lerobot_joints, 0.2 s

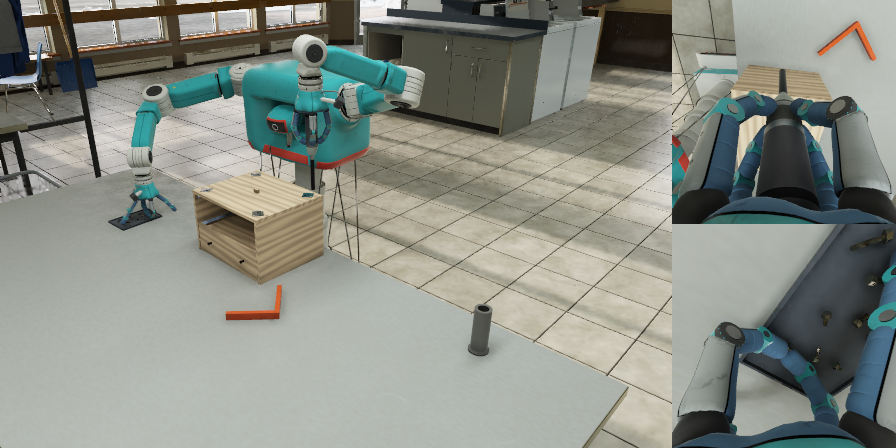R joints 68 52 -86 83 -94 62 -34, 503 -274 762, 2 6 -100, -18 -98 -6, 0, tips 0 -5 110, 92 0 112, 0 6 110, -89 0 114. L joints 94 85 -64 88 -72 111 76, 438 434 1163, -1 0 -100, 68 74 -1, 22, tips 0 16 122, 17 0 123, 0 -20 122, -19 0 123. Torso joints 429. Base. Camera 1450 1383 1588, -68 -59 -43, -65 76 0
{"right_j1.pos": 67.8, "right_j2.pos": 51.5, "right_j3.pos": -86.1, "right_j4.pos": 82.7, "right_j5.pos": -94.5, "right_j6.pos": 62.2, "right_j7.pos": -34.4, "right_grip.pos": 0, "right_thumb_x.pos": 0.0, "right_thumb_y.pos": -5.4, "right_thumb_z.pos": 110.2, "right_index_x.pos": 92.2, "right_index_y.pos": 0.0, "right_index_z.pos": 112.1, "right_middle_x.pos": 0.0, "right_middle_y.pos": 6.0, "right_middle_z.pos": 109.8, "right_ring_x.pos": -89.2, "right_ring_y.pos": 0.0, "right_ring_z.pos": 113.7, "left_j1.pos": 94.2, "left_j2.pos": 84.6, "left_j3.pos": -64.5, "left_j4.pos": 87.7, "left_j5.pos": -72.4, "left_j6.pos": 111.4, "left_j7.pos": 75.7, "left_grip.pos": 18, "left_thumb_x.pos": 0.0, "left_thumb_y.pos": 16.3, "left_thumb_z.pos": 121.8, "left_index_x.pos": 17.4, "left_index_y.pos": 0.0, "left_index_z.pos": 122.6, "left_middle_x.pos": 0.0, "left_middle_y.pos": -19.6, "left_middle_z.pos": 122.1, "left_ring_x.pos": -18.9, "left_ring_y.pos": 0.0, "left_ring_z.pos": 122.6, "t1.pos": 429.3, "forward.pos": 0.0, "left.pos": 0.0, "turn_left.pos": 0.0}

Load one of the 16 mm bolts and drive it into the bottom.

{"right_j1.pos": 68.3, "right_j2.pos": 52.1, "right_j3.pos": -85.9, "right_j4.pos": 83.4, "right_j5.pos": -94.0, "right_j6.pos": 62.9, "right_j7.pos": -34.3, "right_grip.pos": 0, "right_thumb_x.pos": 0.0, "right_thumb_y.pos": -3.4, "right_thumb_z.pos": 109.1, "right_index_x.pos": 88.0, "right_index_y.pos": 0.0, "right_index_z.pos": 115.4, "right_middle_x.pos": 0.0, "right_middle_y.pos": 1.6, "right_middle_z.pos": 107.2, "right_ring_x.pos": -85.2, "right_ring_y.pos": 0.0, "right_ring_z.pos": 116.6, "left_j1.pos": 94.3, "left_j2.pos": 84.6, "left_j3.pos": -64.4, "left_j4.pos": 87.7, "left_j5.pos": -72.4, "left_j6.pos": 111.5, "left_j7.pos": 75.7, "left_grip.pos": 6, "left_thumb_x.pos": 0.0, "left_thumb_y.pos": -9.7, "left_thumb_z.pos": 103.8, "left_index_x.pos": -18.6, "left_index_y.pos": 5.0, "left_index_z.pos": 94.5, "left_middle_x.pos": -2.0, "left_middle_y.pos": 11.4, "left_middle_z.pos": 101.1, "left_ring_x.pos": 19.1, "left_ring_y.pos": 5.0, "left_ring_z.pos": 91.6, "t1.pos": 429.3, "forward.pos": 0.0, "left.pos": 0.0, "turn_left.pos": 0.0}
